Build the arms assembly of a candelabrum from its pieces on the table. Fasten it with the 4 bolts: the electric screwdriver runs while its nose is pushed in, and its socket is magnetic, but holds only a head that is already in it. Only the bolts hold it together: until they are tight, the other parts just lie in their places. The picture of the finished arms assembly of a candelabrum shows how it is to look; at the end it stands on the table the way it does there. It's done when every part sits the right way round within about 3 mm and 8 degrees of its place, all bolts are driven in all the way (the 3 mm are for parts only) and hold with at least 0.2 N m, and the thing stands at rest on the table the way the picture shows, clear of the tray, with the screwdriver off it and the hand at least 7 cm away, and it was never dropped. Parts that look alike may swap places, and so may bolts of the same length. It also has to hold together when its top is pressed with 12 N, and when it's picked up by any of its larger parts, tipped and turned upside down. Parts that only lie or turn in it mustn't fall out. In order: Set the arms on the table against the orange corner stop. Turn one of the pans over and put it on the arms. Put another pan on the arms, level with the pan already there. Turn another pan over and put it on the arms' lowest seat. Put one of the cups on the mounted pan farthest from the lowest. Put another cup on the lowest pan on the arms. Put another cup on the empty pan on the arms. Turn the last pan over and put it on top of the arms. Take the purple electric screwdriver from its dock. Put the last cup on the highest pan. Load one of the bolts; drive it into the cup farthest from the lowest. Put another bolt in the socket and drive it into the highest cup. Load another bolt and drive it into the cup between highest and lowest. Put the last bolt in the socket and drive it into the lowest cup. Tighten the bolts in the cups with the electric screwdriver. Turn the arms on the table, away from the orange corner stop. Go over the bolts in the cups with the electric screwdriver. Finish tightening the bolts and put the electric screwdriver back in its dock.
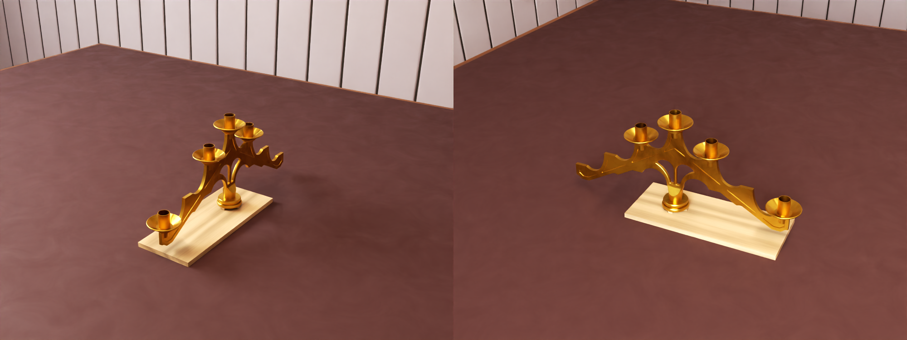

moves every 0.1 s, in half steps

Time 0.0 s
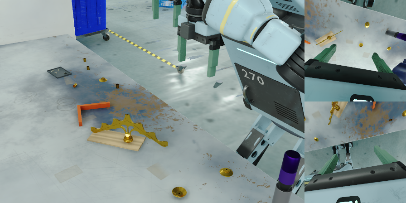C529 R511581534500600500446501584110e531537608 L528590454500600501555501416110e575565401

hold
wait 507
R497502503500502500500
R491504509498504501500
R485506518496508499500
R480508523494510500500
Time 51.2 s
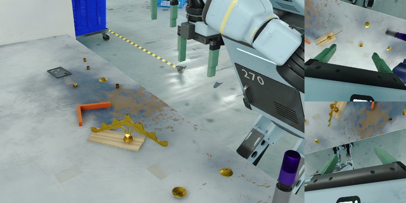C529 R508582536501600497449503586110e531540610 L528590454500600501555501416110e575565401

R476512529494512500500e501530529
R471518533493514498500
R468524536491516499500
R465532539491518497500e496554537
R465540539492518494500
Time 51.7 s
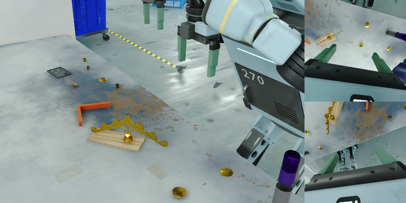C529 R500588545502599490461510592110e529552620 L528590454500600501554501416110e575565401

R465546535492516494500
R468556530492516494500
R469564521491514492500
R472570511493510492500
R474574498495508491500e471580501
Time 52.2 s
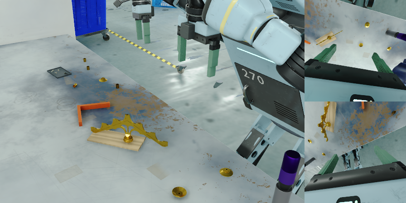C529 R490606551508598480476521595110e523575626 L528590454500600501554501416110e575565401

R478578486497506491500e466580492
R483580474497502491500
R487576460499498492500e453582472
R491574448502494493500e446584459
R494568439503490497500e448570450
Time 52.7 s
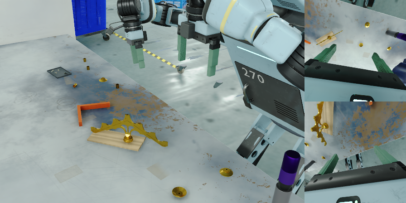C529 R487627541516597480476523594110e512597620 L528590454500600501555501416110e575564401

R501562432504488501500e448562444
R506552429505488503500e449550437
R509546425508486504500e450540432
R509538427508484506500e456528430
R513534430507484508500e460522431
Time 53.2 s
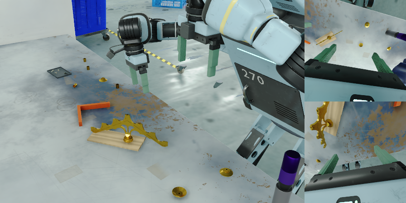C529 R489640521515598489463516592110e498610601 L528590454500600501554501416110e575565401

R512528435508484510500e463514434
R514522441508484510500
R512514448508486510500e474502441
R512512454506488511500
R510510461506490511500e481494456
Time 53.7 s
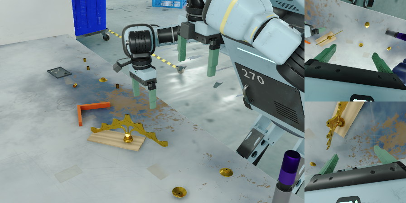C529 R493645507507600496451506587110e491612584 L528590454500600501554501416110e575565401

R509508470505492509500
R505504477503492508500
R506502485502494506500e494494483
R502502493
hold
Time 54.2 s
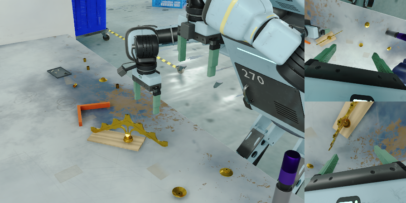C529 R494646502500600500446501584110e488611577 L528590454500600501554501416110e575565401

hold
hold
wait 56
R499500498500500500460 L499502498500500500460
R494498496500506500460 L504506492500496500460
R487496494500514500460e494484496 L509514482500492500460e519496481
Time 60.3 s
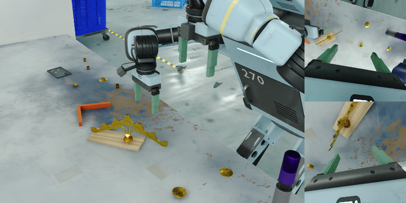C529 R494646501501600499447501585092e488611577 L528590453500600501556501417094e576565400

R477492487500526500460e491474492 L513530464500484500460e537488465
R466486482500540500460e491468486 L519544449500476500500e552484453
R458484476500550500471e491470480 L523552437500472500500e563484448
R453486472501556502500 L527560430500468500500
R452484470501558502500 L528562427500468500500e558524447
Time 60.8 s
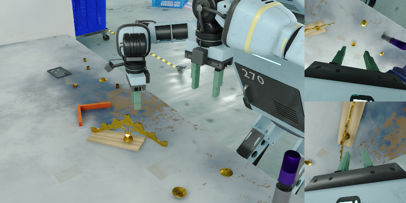C529 R484643496500600500484500599034e486604572 L534603439499600500573500432054e590563388

R456480468500556500500e491490465 L528562427502468499500
R461482473500552500500 L527562428500468500500
R465486478499544503500 L525562429500468500500
R474492485499530503500e499488484 L526562426500468500500
R484494491500518500500 L527560423500466500500
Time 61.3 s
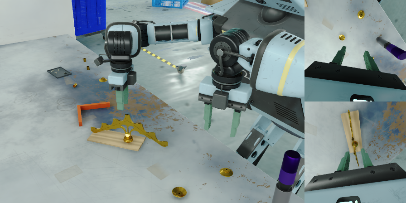C529 R474639490500600500526500597034e484602564 L541618422500600501589501454054e606573376

R492498496500510500500 L527560423500466500500
L526564426500468500500
L528562425500468500500
L530564425499468498500
L530562425497468499500
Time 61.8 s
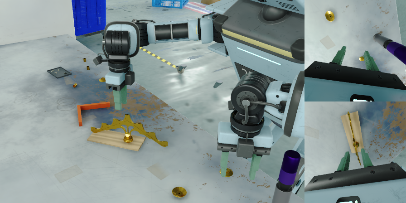C529 R473639489500600500532500595034e484601564 L549636401500600501599501485054e621583370

L527562430498468501500
L526562432500468500500
L525562430500468500500
L527562428500468500500
L526560426498468501500
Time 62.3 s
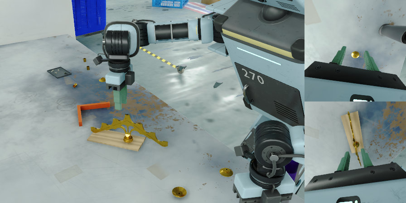C529 R473639489500600500532501595034e484601564 L557655380500600501598500518054e633591368

L526554432498470501500
L523546444500474500500
L518536460500480500500
L511524475498488501500
L506510487
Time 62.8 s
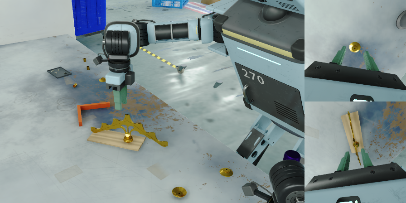C529 R473639489500600500532500595034e484601564 L563666366500600500592500539054e639596368

hold
hold
hold
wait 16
R500502500
R500508500
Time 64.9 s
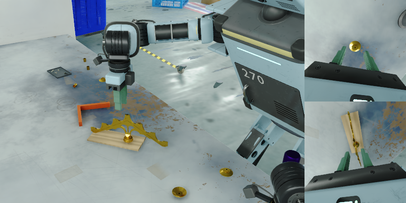C529 R473639489500600500532500595034e484601564 L563666366500600500592500539054e639596368

R497518499
R497534499
R497548499e501514504
R501554502 Le500494500
R501556504 L500500500
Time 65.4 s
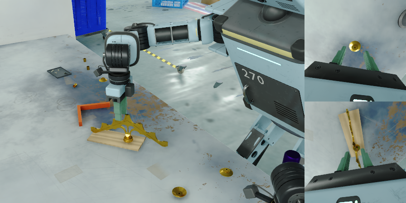C529 R473650489500600500532500595034e485605564 L563666366500600500592500539054e639595368

R501552502
R499546503
R499528498
R499514498
R499504498
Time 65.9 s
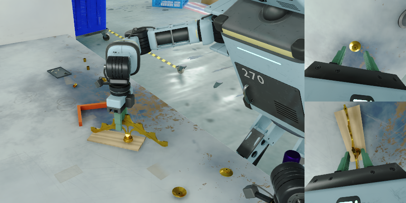C529 R472659489500600500532500595034e486609565 L563666366500600500592500539054e639595368

R500502500
R500500500500500500466
hold
hold
hold
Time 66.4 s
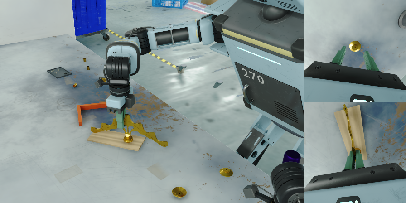C529 R472659489500600500532500595004e486609565 L563666366500600500592500539054e639595368

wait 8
R500498500
R500494500
R501486497
R502476499
R503466501500502500500
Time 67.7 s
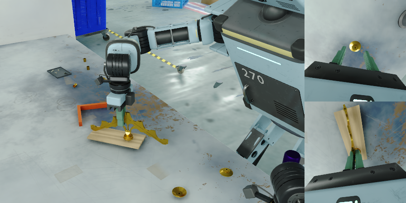C529 R473657489500600500532500595004e486608565 L563666366500600500592500539054e639595368

R501464510500504500500
R501468523500506500500
R503478541500510500500
R506486555500514500500
R506494563500516500500
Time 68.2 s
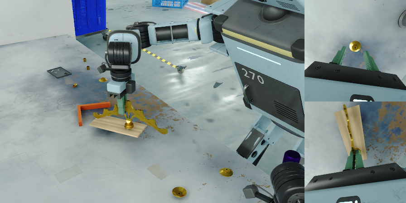C529 R473650499500600499541501591004e486606573 L563666366500600500592500539054e639595368

R506498568500518500500
R504500568500518500500
R504502562500516500500
R504508551502514499500
R504516537502510499500
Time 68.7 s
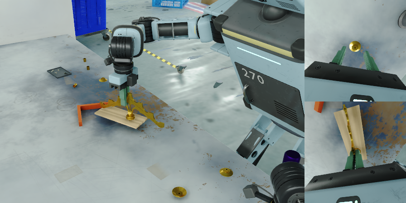C529 R474651514500600500553500585004e491605589 L563666366500600500592500539054e639595368

R502524518
R503526508
R503524501e501502504
R500518500 L500500500
R498510501
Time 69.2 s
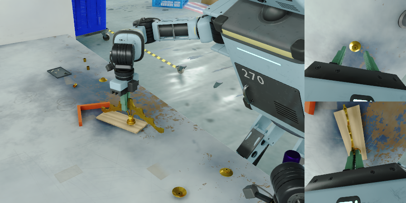C529 R474658517500600500555500584004e493606592 L563666366500600500592500539054e639595368

R498506501
R501504502
R500502500
R500502500
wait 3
R500504500500500500526
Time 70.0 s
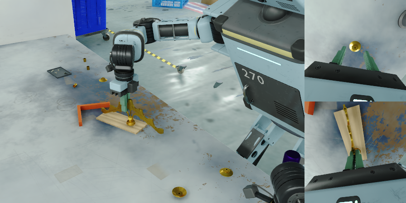C529 R474659517500600500555501584004e493607592 L563666366500600500592500539054e639595368

hold
hold
hold
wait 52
L500504500
L500510500
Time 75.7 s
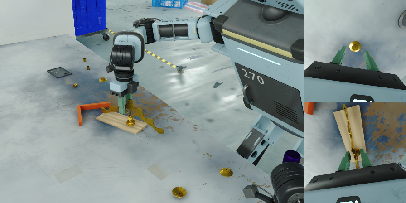C529 R474660517500600500555501584030e493607592 L563667366500600500592500539054e639595368

L498518501
L498528501
L499532503
L501528502
L500522500
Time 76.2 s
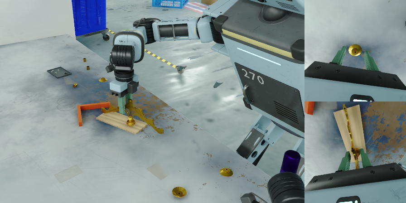C529 R474660517500600500555500584030e493607592 L563673366500600500592500539054e638598368

L500518500
L500514500
L500516500
L500518500
hold
L500518500500500500460
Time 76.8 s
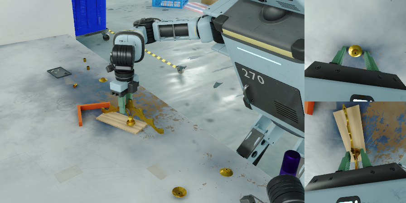C529 R474660517500600499555501584030e493607592 L563674366500600499592500539055e637598368

L500518500500500500460
L500518500500500500460
L503518501500500500460
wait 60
R499496498 L503514501
R500486500 L503510501
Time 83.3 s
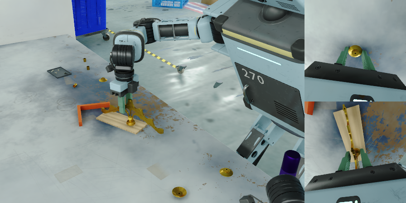C529 R474659517500600500555501584030e493607592 L562674366500600499592500539040e637598368

R500466500 L501496504
R501442502 L500478506503500501500
R506428494495502497525 L494456515506506504500
R519426481489504491500 L487442530513514508500
R534428463478508484500 L482436548519522513500
